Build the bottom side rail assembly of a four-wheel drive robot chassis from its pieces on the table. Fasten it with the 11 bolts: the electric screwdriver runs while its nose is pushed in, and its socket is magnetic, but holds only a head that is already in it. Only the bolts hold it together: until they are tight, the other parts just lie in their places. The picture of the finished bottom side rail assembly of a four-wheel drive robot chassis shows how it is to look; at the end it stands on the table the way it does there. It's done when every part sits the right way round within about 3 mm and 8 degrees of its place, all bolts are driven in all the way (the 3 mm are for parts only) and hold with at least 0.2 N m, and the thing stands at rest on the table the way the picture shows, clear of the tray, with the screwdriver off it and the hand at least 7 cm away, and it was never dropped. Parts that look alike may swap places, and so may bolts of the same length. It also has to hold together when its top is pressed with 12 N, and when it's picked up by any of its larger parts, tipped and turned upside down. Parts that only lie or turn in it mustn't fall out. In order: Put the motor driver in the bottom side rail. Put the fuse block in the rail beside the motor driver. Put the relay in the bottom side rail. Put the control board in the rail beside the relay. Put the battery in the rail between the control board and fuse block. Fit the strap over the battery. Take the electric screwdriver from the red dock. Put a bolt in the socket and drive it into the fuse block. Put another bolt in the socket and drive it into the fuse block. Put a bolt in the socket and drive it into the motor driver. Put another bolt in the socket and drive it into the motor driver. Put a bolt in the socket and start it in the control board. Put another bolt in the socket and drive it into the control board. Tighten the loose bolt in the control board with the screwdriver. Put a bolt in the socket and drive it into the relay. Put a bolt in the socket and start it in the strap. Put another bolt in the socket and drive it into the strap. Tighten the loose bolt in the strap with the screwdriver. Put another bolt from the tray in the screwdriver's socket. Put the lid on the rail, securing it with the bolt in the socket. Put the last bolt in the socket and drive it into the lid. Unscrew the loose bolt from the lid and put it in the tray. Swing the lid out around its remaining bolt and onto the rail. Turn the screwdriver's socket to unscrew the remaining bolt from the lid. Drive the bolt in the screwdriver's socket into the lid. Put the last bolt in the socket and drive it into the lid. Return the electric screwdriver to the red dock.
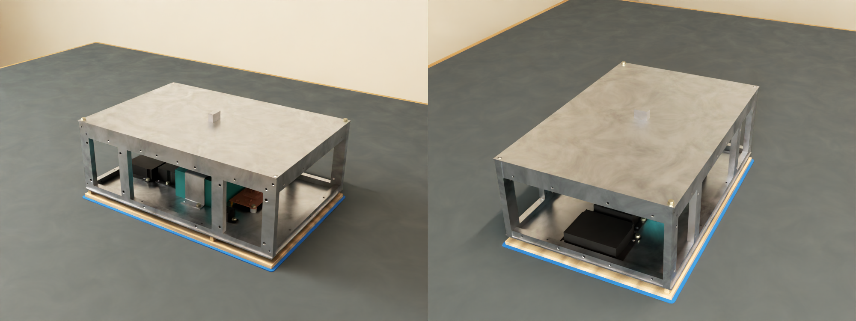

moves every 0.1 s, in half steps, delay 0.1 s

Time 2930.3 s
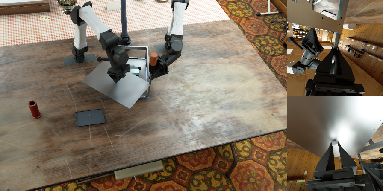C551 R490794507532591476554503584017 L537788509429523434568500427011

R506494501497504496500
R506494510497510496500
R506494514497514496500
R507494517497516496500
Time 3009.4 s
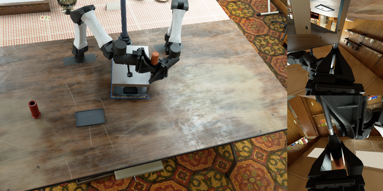C551 R537766509600501496504500600036 L537794509432508427573501431010

hold
hold
hold
hold
hold
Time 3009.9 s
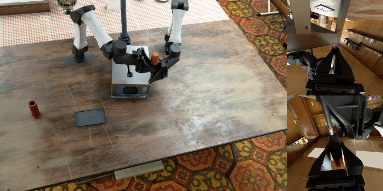C551 R537766509600501496504500600036 L537794509432508427573501431010

hold
hold
hold
hold
hold
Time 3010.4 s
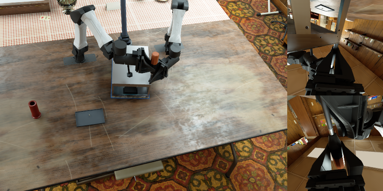C551 R537766509600501496504500600036 L537794509432508427573501431010

hold
hold
hold
hold
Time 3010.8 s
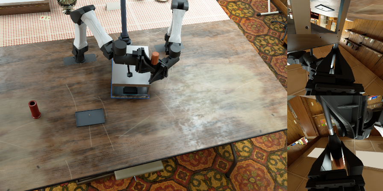C551 R537766509600501496504500600036 L537794509432508427573501431010

hold
hold
hold
hold
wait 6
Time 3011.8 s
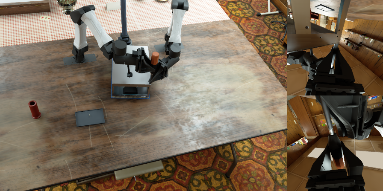C551 R537766509600501496504500600036 L537794509432508427573501431010

hold
hold
hold
hold
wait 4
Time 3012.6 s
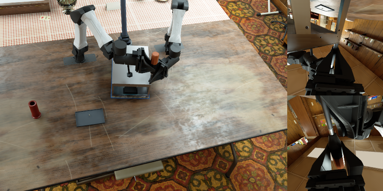C551 R537766509600501496504500600036 L537794509432508427573501431010

hold
hold
hold
hold
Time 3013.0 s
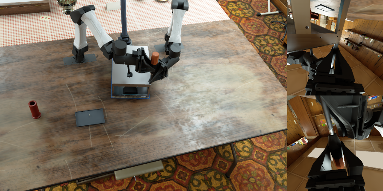C551 R537766509600501496504500600036 L537794509432508427573501431010

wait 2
R500496500498500499500
R500492500497500496500
R500490500496500496500
R502486501494500495500
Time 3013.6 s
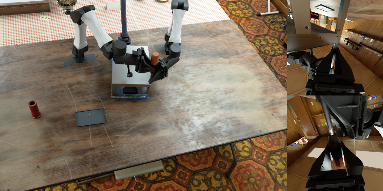C551 R537766509600501496504501600036 L537794509432508428573501431011

R503482499494500495500
R504478497492500494500
R504476497491500491500
R502472496489500490500
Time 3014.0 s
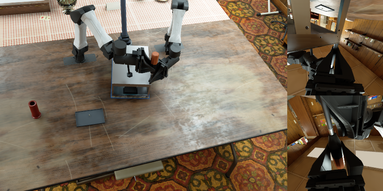C551 R537766509600501496504501600036 L537794509432508428573501431011

R503470495
R504470496489500490500
R504470497
hold
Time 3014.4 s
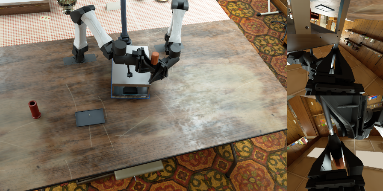C551 R537766509600501496504501600036 L537794509432508428573501431011

hold
hold
L502500501500496500500
L502500501499488502500
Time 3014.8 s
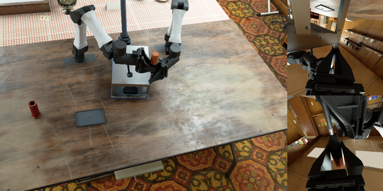C551 R537766509600501496504501600036 L537794509432508427573501431010

L504500502501478503500
L504502502502472501500
L504502502504466502500
L504504502502466501500
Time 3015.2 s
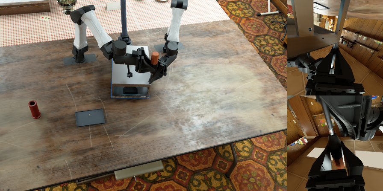C551 R537766509600501496504501600036 L537794510443507418582501443010

L504504502502470501500
L503504504502476501500
L503504504502484501500
L501504503
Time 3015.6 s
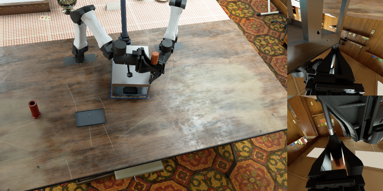C551 R537766509600501496504501600036 L536794510459507409591501459010

hold
hold
hold
hold
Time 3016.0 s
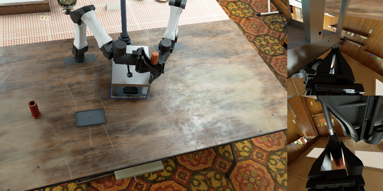C551 R537766509600501497503501600036 L536794510460507409592501460010

hold
L502504501503500499514
L502504501503500499507
L497502501
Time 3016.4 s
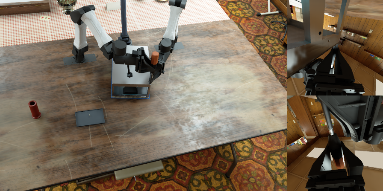C551 R537766509600501497503501600036 L536794510460507409592501460021

L498498499500498500500
hold
L500498500500504500500
L500498500500514500500
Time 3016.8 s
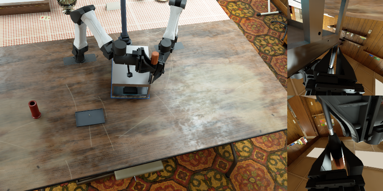C551 R537766509600501496504501600036 L537794510461508408592501461017

L497500501498524499500
L499504497499534497500
L499506497499540497500
L498504499499544497500
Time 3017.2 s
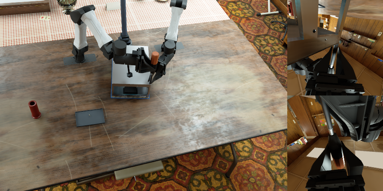C551 R537766509600501496504501600036 L536794510449508414586501449017

L498506499499542497500
L497506501500542496500
L496506500500542496500
L496506500501542498500
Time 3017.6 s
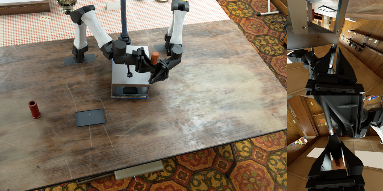C551 R537766509600501496504501600036 L537794509425507435566500425017

L497504501501536498500
L497504501501530498500
L499502502501520498500
hold
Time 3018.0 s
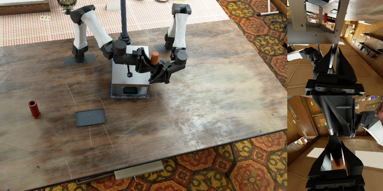C551 R537766509600501496504501600036 L537794508412507453547500412017

hold
L500502500500500500483
hold
hold
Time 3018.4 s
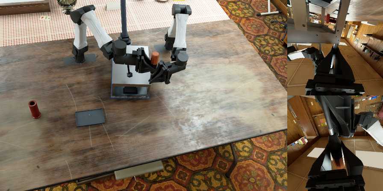C551 R537766509600501496504501600036 L536794509411508456544500410010

hold
hold
hold
hold
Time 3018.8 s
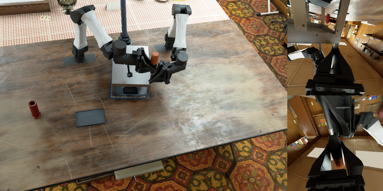C551 R537766509600501496504501600036 L536794509411507456544500410009

hold
hold
L501502498502494501500
L504502497502488501500
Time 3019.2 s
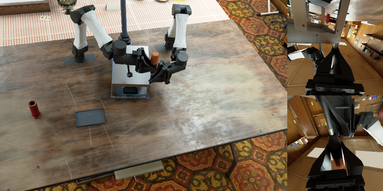C551 R537766509600501496504501600036 L536794509411507456545500410009

L505502498502476501500
L505502498502466501500
L506502496502458501500
L507502499501456503500
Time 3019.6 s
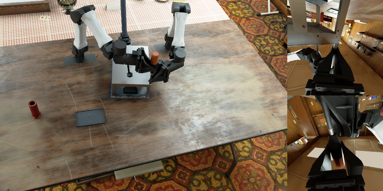C551 R537766509600501496504501600036 L536794509419507442558500418009

L508500497501454503500
L507500499503454504500
L506498501504454502500
L504496500503456504500
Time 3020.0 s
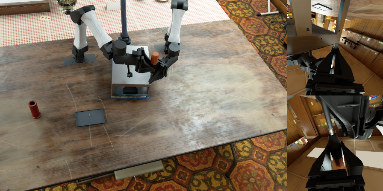C551 R536766509600501496504501600036 L536794509435507424576501435009

L504496502501462503500
L502498501501468503500
L499498502501480503500
L499498502500490500500
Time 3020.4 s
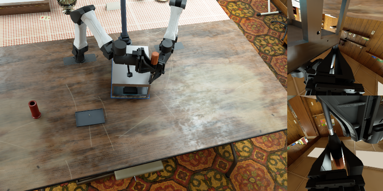C551 R536766509600501496504500600036 L536794510459508409591501459011

hold
hold
hold
hold
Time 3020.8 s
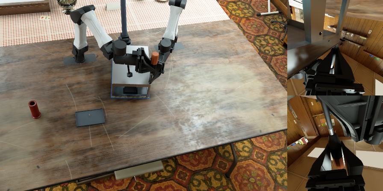C551 R536766509600501496504500600036 L536794510461508408592501461011

hold
hold
L502498501500500500514
L502498501500500500507
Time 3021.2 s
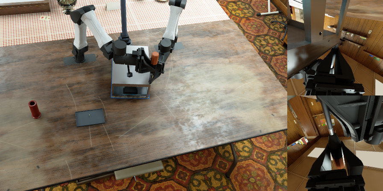C551 R536766509600501496504500600036 L536794510461508408592501461011

hold
hold
hold
hold
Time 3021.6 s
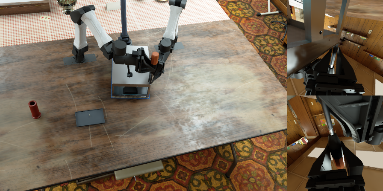C551 R536766509600501496504500600036 L536794510461508408592501461018

L498500499500504500500
L497502501500512500500
L496504500498524499500
L498504499499534497500
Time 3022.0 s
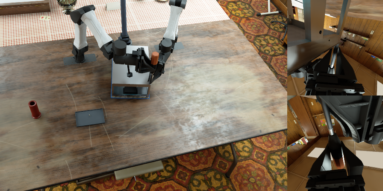C551 R536766509600501496504500600036 L536794510456508410590502456018

L498504499499540497500
L498504499499542497500
L498506499499542497500
L498504499499542497500
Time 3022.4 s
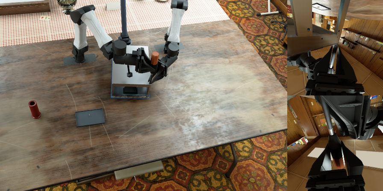C551 R536766509600501496504500600036 L537794509435507424576501435018

L499504502499542497500
L497504501500542496500
L497504501500538496500
L499504502501530498500
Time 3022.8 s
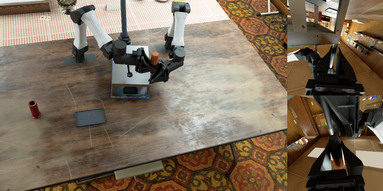C551 R536766509600501496504500600036 L537794509417508445555500417018

L499504502500520500500
L500502500500510500500
hold
hold
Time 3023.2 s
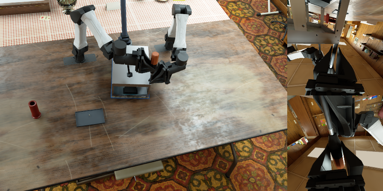C551 R536766509600501496504500600036 L537794509411507455545500411018

L500502500501502498483
hold
L501502498500500500500
hold
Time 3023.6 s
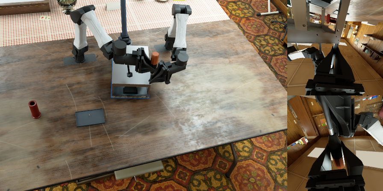C551 R536766509600501496504500600036 L536794509411508456544500410011

hold
L501500498500498500500
hold
hold
